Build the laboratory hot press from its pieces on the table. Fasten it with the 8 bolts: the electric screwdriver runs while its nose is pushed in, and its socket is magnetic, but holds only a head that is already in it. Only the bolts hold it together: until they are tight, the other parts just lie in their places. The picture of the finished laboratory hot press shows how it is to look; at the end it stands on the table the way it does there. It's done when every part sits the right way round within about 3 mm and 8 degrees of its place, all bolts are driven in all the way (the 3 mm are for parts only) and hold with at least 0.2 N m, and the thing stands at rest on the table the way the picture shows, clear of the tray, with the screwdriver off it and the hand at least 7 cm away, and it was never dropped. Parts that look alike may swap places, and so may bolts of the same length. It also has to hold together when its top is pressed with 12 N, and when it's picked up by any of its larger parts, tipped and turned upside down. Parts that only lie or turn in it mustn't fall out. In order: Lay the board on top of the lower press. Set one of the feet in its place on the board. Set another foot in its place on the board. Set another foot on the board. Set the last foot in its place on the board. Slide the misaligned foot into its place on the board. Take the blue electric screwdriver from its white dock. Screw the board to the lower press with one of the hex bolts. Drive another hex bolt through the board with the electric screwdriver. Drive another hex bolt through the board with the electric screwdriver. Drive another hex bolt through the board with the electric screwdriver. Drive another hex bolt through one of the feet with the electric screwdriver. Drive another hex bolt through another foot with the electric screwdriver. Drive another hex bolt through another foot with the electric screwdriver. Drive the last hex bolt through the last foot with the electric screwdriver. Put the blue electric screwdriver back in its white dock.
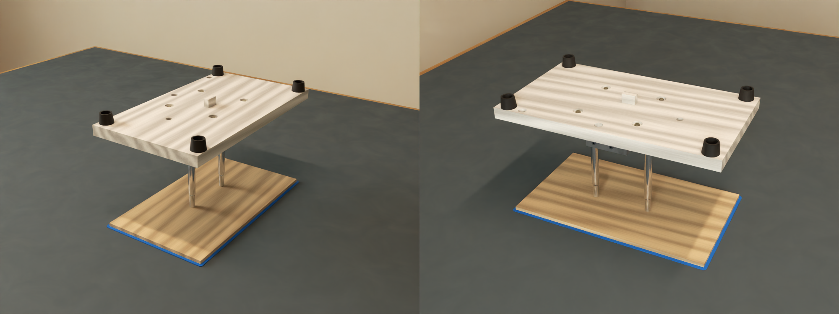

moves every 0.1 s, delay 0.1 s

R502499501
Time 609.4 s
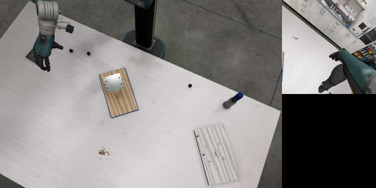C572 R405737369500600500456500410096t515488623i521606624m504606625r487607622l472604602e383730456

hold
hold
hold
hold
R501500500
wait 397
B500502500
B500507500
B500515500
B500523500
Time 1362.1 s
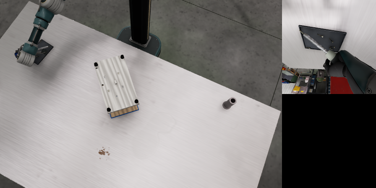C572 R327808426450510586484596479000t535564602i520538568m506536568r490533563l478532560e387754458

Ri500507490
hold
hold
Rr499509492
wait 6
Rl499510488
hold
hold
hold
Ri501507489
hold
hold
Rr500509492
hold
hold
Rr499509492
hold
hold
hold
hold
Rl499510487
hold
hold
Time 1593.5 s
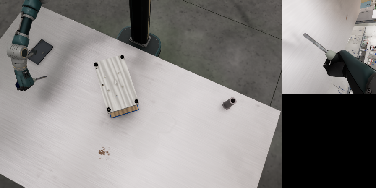C572 R340800359439575473567530432000t535564602i520538567m505537567r490533562l478532559e376738463

R474521546505501489500
R476518547504500488500
R478517548503500487500r500508493
R480517548501500488500
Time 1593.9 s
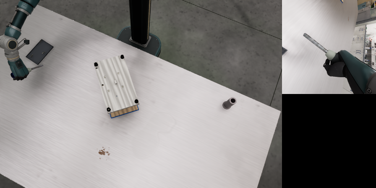C572 R330809379453585478571522433000t535564602i520538567m505537567r490533562l478532559e372743473

R482517544500500489500m500508494
R486517538499499490500
R491514529498499492500
R495511521498500495500i501506490
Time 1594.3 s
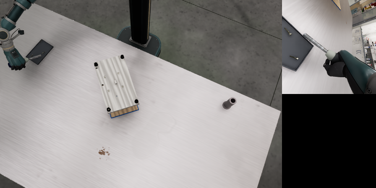C572 R324817394465590475574510434000t535564602i520538567m505537567r491533562l478532559e371747480

R498506514499500497500
hold
R502499503
hold
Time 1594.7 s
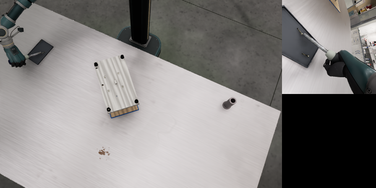C572 R323819398468591474575508434000t535564602i520538567m505537567r491533562l478532559e371748481

hold
hold
hold
hold
hold
hold
Rm500507493
hold
hold
hold
hold
hold
hold
Ri500507491
hold
hold
hold
hold
Rr499508492
hold
hold
Rm500508494
hold
hold
Rr499508493
hold
hold
hold
hold
hold
hold
hold
Ri501506490
Rm499507493
hold
hold
hold
hold
hold
hold
Rm500508493
hold
hold
Ri500506491
hold
hold
hold
hold
hold
hold
Rm500508494
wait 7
Rl500510490
hold
hold
hold
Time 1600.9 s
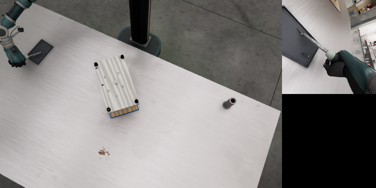C572 R323819398467591474574508434000t535564602i520538567m506537567r491533562l478532559e371748481

Rm500507493
hold
Rl499510489
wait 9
Rr500508492
hold
hold
hold
Rl500510489
hold
hold
hold
Rr499508493
hold
hold
hold
hold
Rm500508494
hold
hold
hold
hold
R502500501499501500500
R502503502499502500500i501506491e500500498
R502505502500502500500r499508493
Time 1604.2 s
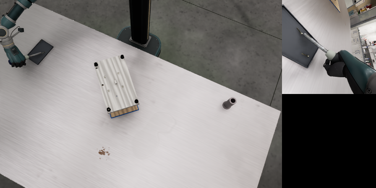C572 R323820398467591474574507433000t535564602i520538567m506537567r491533562l478532559e371749481

R502504500
R503504500
R503503501
R503501503
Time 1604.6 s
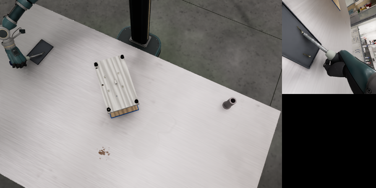C572 R323822398467591475573507432000t535564602i520538567m506537567r491533562l478532559e372749480

R504501503m500507493
R504501504499501501500
R504500504
R503500504499501501500
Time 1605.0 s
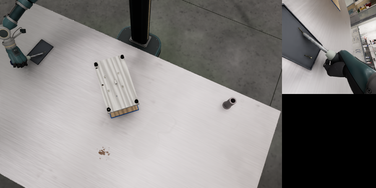C572 R324822399468591475572507431000t535564602i520538567m506537567r491533562l478532559e371749482

R503500505
R504499506499501502500
R503499508499502502500
R503499510499503502500
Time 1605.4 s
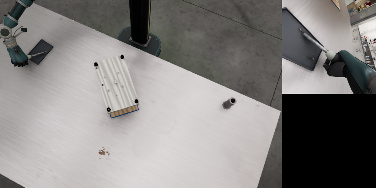C572 R325822401467591476571507430000t535564602i520538567m506537567r491533562l478532559e370749487

R504499511499504501500
R506500513499504501500
R506499513499504501500
R506500514499504502500
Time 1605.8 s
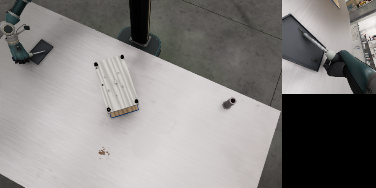C572 R326822406466592478567507426000t535564602i520538567m506537567r491533562l478532559e368748495

R506500513499504502500i500507491m499508494
R506500511499503501500
R505500508499502501500
R504499505l499510489
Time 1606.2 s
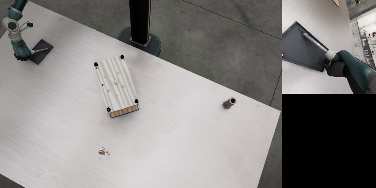C572 R328822411465592480563507423000t535564602i520538567m505537567r491533562l478532559e366747502

R504499503499501502500
R503500502
hold
hold
